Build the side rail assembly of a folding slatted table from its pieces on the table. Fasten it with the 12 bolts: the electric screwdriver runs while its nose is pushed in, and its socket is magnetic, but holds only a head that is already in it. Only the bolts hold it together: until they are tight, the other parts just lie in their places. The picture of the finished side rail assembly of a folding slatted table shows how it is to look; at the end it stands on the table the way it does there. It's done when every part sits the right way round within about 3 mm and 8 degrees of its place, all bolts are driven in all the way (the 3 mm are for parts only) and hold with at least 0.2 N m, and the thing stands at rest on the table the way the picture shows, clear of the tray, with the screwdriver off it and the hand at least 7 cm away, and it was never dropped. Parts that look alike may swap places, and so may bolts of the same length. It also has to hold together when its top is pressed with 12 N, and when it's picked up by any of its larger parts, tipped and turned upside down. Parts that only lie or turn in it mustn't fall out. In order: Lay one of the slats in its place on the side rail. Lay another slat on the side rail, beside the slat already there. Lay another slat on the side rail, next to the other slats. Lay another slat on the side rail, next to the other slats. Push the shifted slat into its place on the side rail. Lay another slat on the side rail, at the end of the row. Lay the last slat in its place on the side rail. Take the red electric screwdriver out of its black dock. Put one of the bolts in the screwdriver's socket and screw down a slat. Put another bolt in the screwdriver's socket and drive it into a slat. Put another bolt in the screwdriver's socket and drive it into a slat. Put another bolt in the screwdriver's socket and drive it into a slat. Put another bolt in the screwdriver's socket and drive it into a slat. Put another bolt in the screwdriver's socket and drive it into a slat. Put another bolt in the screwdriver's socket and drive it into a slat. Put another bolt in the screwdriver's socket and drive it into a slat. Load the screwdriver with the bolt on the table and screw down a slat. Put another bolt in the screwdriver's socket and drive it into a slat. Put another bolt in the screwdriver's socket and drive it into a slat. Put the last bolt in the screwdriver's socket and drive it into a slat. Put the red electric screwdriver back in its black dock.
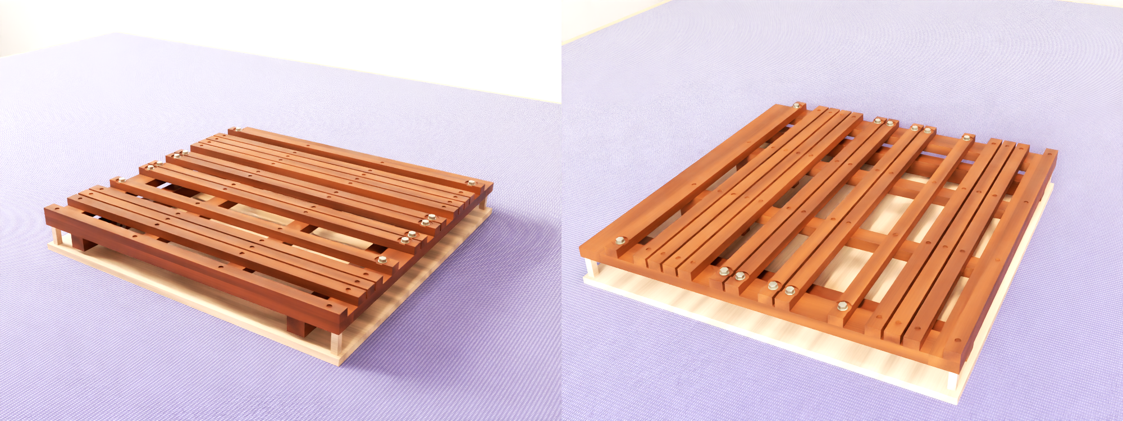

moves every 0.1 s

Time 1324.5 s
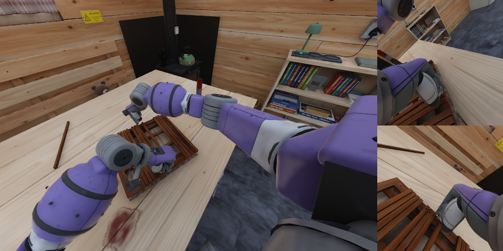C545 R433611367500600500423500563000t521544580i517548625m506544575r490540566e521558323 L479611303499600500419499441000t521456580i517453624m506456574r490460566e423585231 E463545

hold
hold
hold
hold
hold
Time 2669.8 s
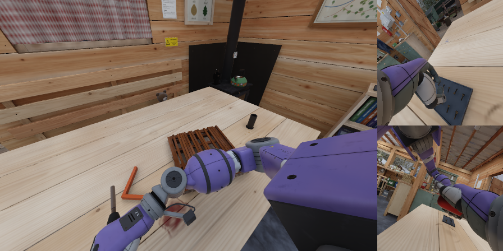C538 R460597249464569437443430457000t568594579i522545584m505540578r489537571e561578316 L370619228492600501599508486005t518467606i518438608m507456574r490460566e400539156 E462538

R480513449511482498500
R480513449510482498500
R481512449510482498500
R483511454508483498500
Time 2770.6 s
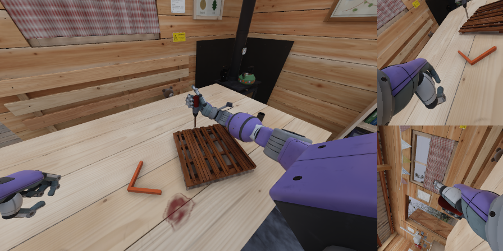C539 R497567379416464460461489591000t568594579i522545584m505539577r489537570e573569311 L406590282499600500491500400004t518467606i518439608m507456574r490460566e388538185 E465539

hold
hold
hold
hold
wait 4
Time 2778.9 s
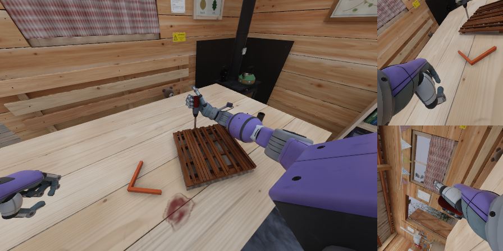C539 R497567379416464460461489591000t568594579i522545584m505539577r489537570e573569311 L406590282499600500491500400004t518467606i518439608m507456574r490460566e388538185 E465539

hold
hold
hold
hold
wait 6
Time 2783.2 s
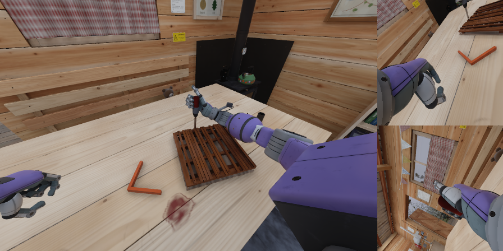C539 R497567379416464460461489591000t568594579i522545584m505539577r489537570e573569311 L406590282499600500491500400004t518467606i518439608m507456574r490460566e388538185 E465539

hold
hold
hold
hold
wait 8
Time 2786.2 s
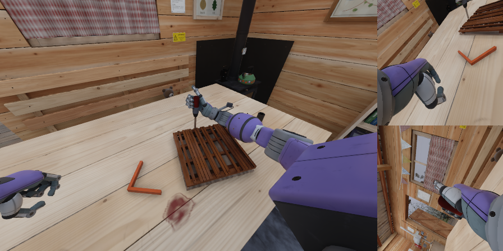C539 R497567379416464460461489591000t568594579i522545584m505539577r489537570e573569311 L406590282499600500491500400004t518467606i518439608m507456574r490460566e388538185 E465539

hold
hold
hold
hold
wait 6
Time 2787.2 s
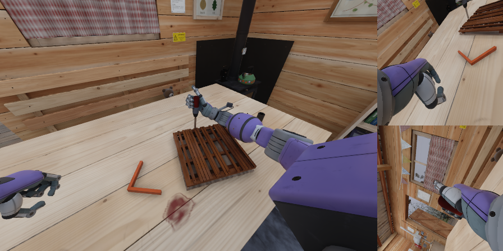C539 R497567379416464460461489591000t568594579i522545584m505539577r489537570e573569311 L406590282499600500491500400004t518467606i518439608m507456574r490460566e388538185 E465539

hold
hold
hold
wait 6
R500499501
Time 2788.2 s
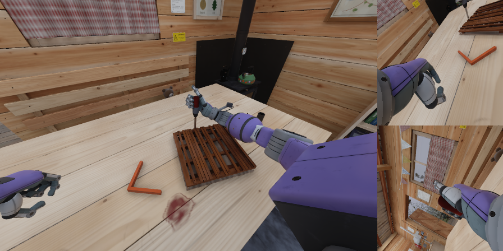C539 R497567379416464460461489591000t568594579i522545584m505539577r489537570e573569311 L406590282499600500491500400004t518467606i518439608m507456574r490460566e388538185 E465539

R499500502
R499500501
hold
hold
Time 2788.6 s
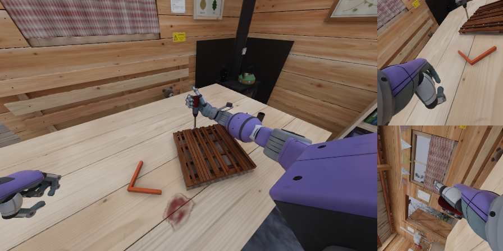C539 R497572381416464460461489592000t568594579i522545584m505539577r489537570e572574312 L405595284499600500490500400004t518467606i518439608m507456574r490460566e387543187 E465539

hold
hold
hold
hold
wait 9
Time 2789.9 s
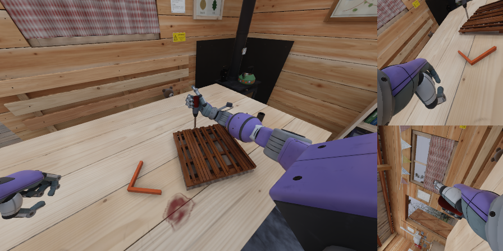C539 R497567379416464460461489591000t568594579i522545584m505539577r489537570e573569311 L406590282499600500491500400004t518467606i518439608m507456574r490460566e388538185 E465539

hold
hold
hold
hold
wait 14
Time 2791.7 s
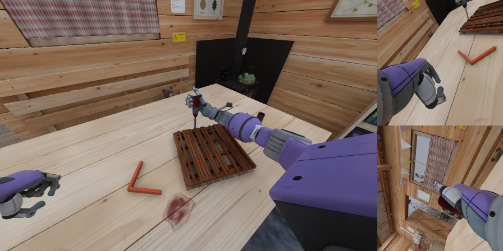C539 R497567379416464460461489591000t568594579i522545584m505539577r489537570e573569311 L406590282499600500491500400004t518467606i518439608m507456574r490460566e388538185 E465539

hold
hold
hold
hold
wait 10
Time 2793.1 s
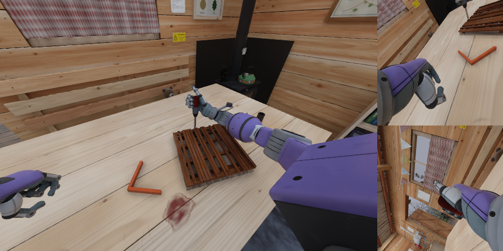C539 R497567379416464460461489591000t568594579i522545584m505539577r489537570e573569311 L406590282499600500491500400004t518467606i518439608m507456574r490460566e388538185 E465539

hold
hold
R500500499
R500501499
R500502500
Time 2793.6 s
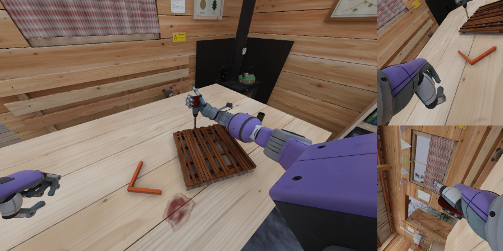C539 R497567379416464460461489591000t568594579i522545584m505539577r489537570e573569311 L406590282499600500491500400004t518467606i518439608m507456574r490460566e388538185 E465539

R500503500
R500503500
R500504500
hold
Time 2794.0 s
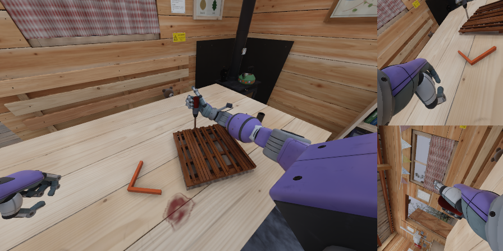C539 R497568379416465459461489591000t568594579i522545584m505539577r489537570e572569311 L406590282499600500491500400004t518467606i518439608m507456574r490460566e388539186 E465539

R500504500
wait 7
R501502501
R501499501
R500498500
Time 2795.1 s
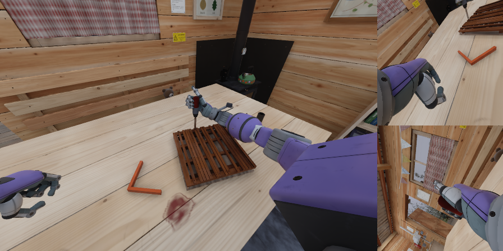C539 R497568379416465459461489591000t568594579i522545584m505539577r489537570e573569311 L406590282499600500491500400004t518467606i518439608m507456574r490460566e388539185 E465539

R500496500
R500495500
hold
hold
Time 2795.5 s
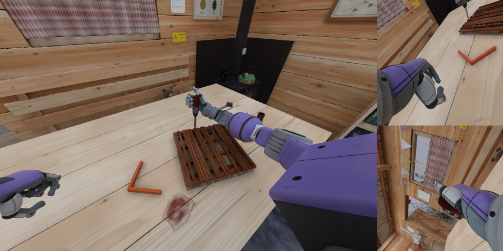C539 R497567379416464460461489591000t568594579i522545584m505539577r489537570e573569311 L406590282499600500491500400004t518467606i518439608m507456574r490460566e388538185 E465539

hold
hold
hold
hold
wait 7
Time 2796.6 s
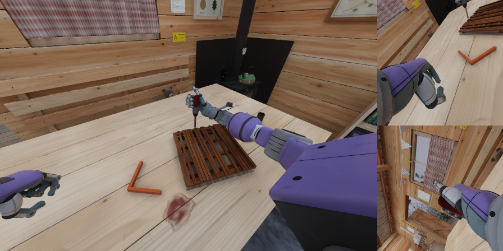C539 R497567379416464460461489591000t568594579i522545584m505539577r489537570e573569311 L406590282499600500491500400004t518467606i518439608m507456574r490460566e388538185 E465539

hold
hold
hold
hold
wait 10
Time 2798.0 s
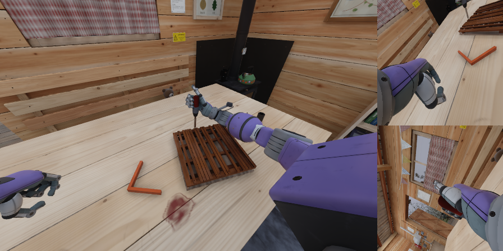C539 R497567379416464460461489591000t568594579i522545584m505539577r489537570e573569311 L406590282499600500491500400004t518467606i518439608m507456574r490460566e388538185 E465539

hold
hold
hold
hold
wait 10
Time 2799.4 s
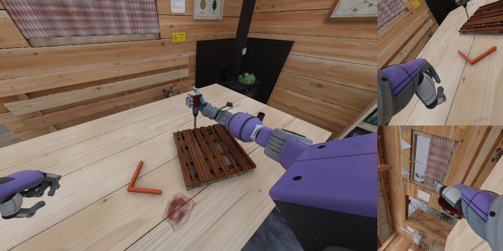C539 R497567379416464460461489591000t568594579i522545584m505539577r489537570e573569311 L406590282499600500491500400004t518467606i518439608m507456574r490460566e388538185 E465539

hold
hold
hold
hold
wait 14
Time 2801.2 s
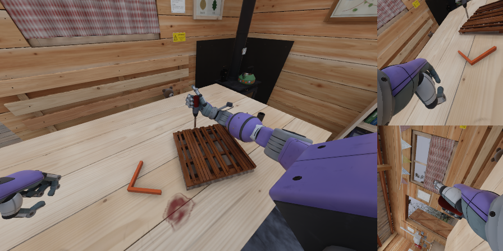C539 R497567379416464460461489591000t568594579i522545584m505539577r489537570e573569311 L406590282499600500491500400004t518467606i518439608m507456574r490460566e388538185 E465539

hold
hold
hold
hold
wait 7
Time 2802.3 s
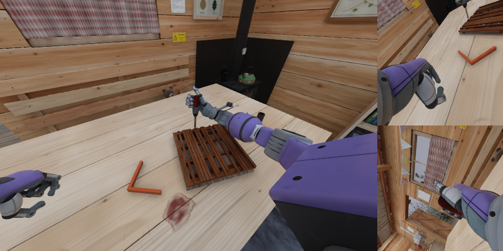C539 R497567379416464460461489591000t568594579i522545584m505539577r489537570e573569311 L406590282499600500491500400004t518467606i518439608m507456574r490460566e388538185 E465539

hold
hold
hold
hold
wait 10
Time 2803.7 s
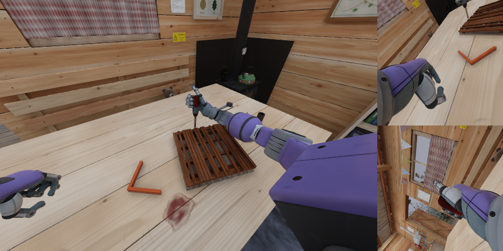C539 R497567379416464460461489591000t568594579i522545584m505539577r489537570e573569311 L406590282499600500491500400004t518467606i518439608m507456574r490460566e388538185 E465539

hold
hold
hold
hold
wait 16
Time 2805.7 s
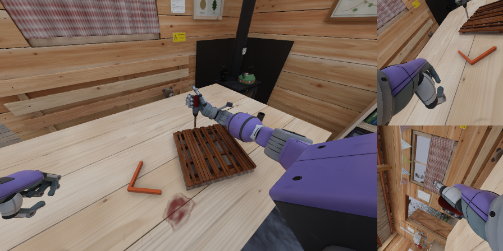C539 R497567379416464460461489591000t568594579i522545584m505539577r489537570e573569311 L406590282499600500491500400004t518467606i518439608m507456574r490460566e388538185 E465539

hold
hold
hold
hold
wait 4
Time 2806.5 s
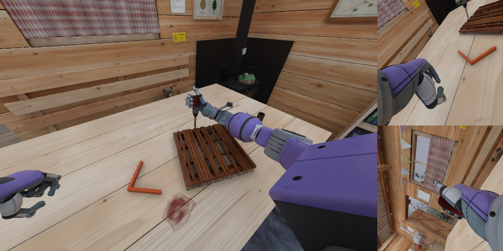C539 R497567379416464460461489591000t568594579i522545584m505539577r489537570e573569311 L406590282499600500491500400004t518467606i518439608m507456574r490460566e388538185 E465539

hold
R500500500
R500501500
R500502500
R499502499
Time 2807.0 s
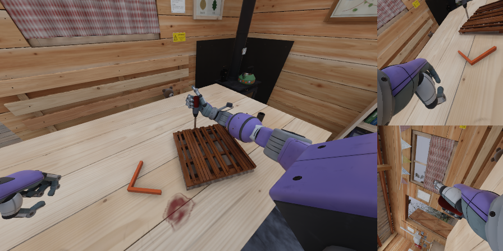C539 R497567379416464460461489591000t568594579i522545584m505539577r489537570e573569311 L406590282499600500491500400004t518467606i518439608m507456574r490460566e388538185 E465539

R499503500
R500503500
R500504500
R501505500
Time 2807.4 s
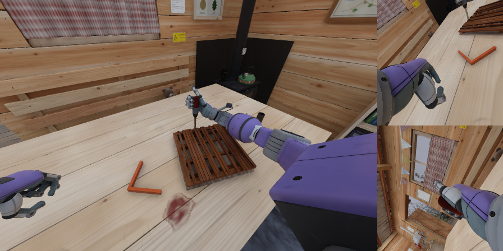C539 R497568379416464459461489591000t568594579i522545584m505539577r489537570e572569311 L406590282499600500491500400004t518467606i518439608m507456574r490460566e388539186 E465539

hold
hold
R500504501
hold
hold
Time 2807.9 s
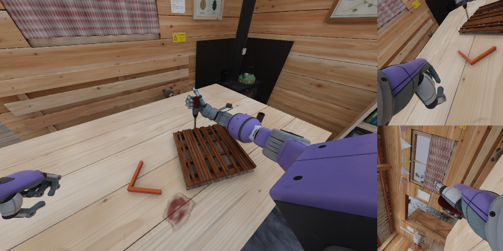C539 R497568380416465459461489591000t568594579i522545584m505539577r489537570e572569311 L406590282499600500491500400004t518467606i518439608m507456574r490460566e388539186 E465539

hold
hold
hold
hold
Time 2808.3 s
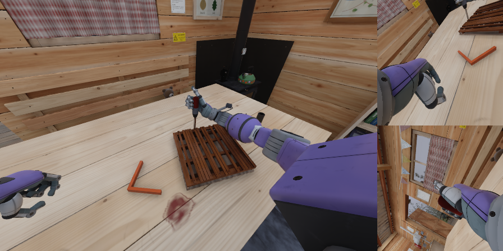C539 R497568380416464459461489591000t568594579i522545584m505539577r489537570e572569311 L406590282499600500491500400004t518467606i518439608m507456574r490460566e388539186 E465539

R501503500
R501501500
R501499501
R501498501
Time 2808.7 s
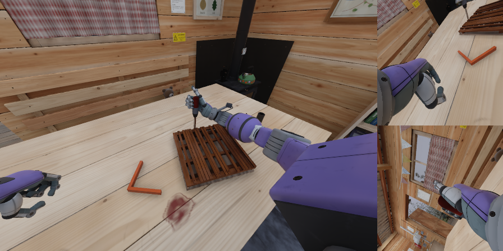C539 R497568379416465459461489591000t568594579i522545584m505539577r489537570e572569311 L406590282499600500491500400004t518467606i518439608m507456574r490460566e388539185 E465539

R501497501
R500497500
hold
hold
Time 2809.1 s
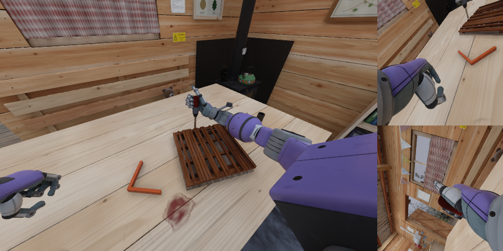C539 R497567379416464460461489591000t568594579i522545584m505539577r489537570e573569311 L406590282499600500491500400004t518467606i518439608m507456574r490460566e388538185 E465539

hold
hold
hold
hold
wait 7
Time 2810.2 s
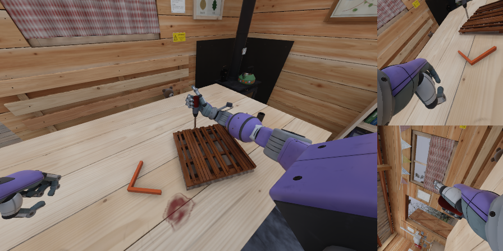C539 R497567379416464460461489591000t568594579i522545584m505539577r489537570e573569311 L406590282499600500491500400004t518467606i518439608m507456574r490460566e388538185 E465539

hold
hold
hold
hold
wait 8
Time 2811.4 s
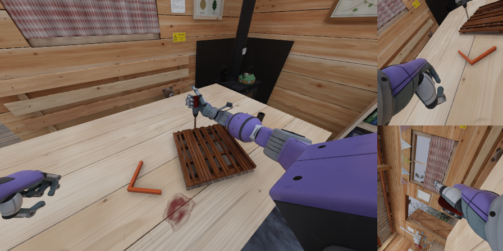C539 R497567379416464460461489591000t568594579i522545584m505539577r489537570e573569311 L406590282499600500491500400004t518467606i518439608m507456574r490460566e388538185 E465539

hold
hold
hold
hold
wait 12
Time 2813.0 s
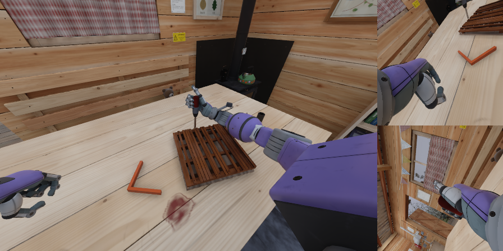C539 R497567379416464460461489591000t568594579i522545584m505539577r489537570e573569311 L406590282499600500491500400004t518467606i518439608m507456574r490460566e388538185 E465539

hold
hold
hold
hold
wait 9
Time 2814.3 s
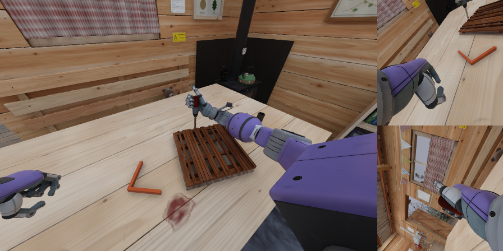C539 R497567379416464460461489591000t568594579i522545584m505539577r489537570e573569311 L406590282499600500491500400004t518467606i518439608m507456574r490460566e388538185 E465539

hold
hold
hold
hold
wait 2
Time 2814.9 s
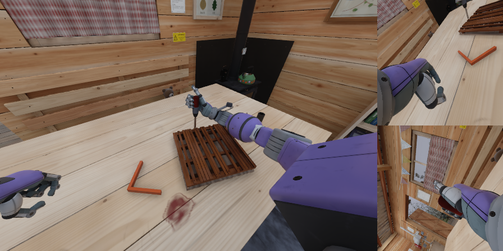C539 R497567379416464460461489591000t568594579i522545584m505539577r489537570e573569311 L406590282499600500491500400004t518467606i518439608m507456574r490460566e388538185 E465539

hold
hold
hold
hold
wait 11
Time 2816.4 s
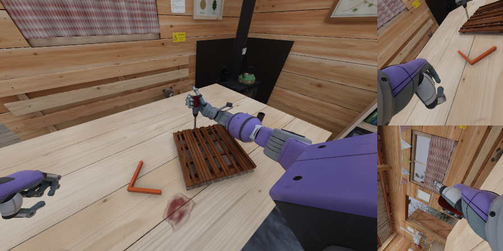C539 R497567379416464460461489591000t568594579i522545584m505539577r489537570e573569311 L406590282499600500491500400004t518467606i518439608m507456574r490460566e388538185 E465539

hold
hold
hold
hold
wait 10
